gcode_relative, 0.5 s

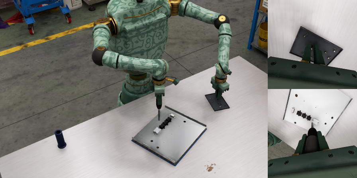R 551 -192 239, 0 1 -100, 86 -51 -1, 29. L 524 255 27, 1 0 -100, 100 -3 1, 9. Base. Camera 1606 -897 1380, -68 36 -64, 51 86 -5

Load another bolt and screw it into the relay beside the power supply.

T1 G91 G1 X0.0 Y0.0 Z0.0 A0.0 B0.0 C0.0 S0.3
T2 G91 G1 X0.8 Y0.8 Z-11.8 A0.0 B0.1 C-0.2 S9.8
